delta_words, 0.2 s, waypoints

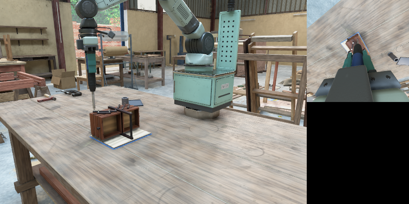R -247 101 892, 0 100 0, -43 1 90, 31. Camera 389, 0 26 97, 100 1 0

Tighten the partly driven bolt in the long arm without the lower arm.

R down 3 near 1 tipaway 0 close 31
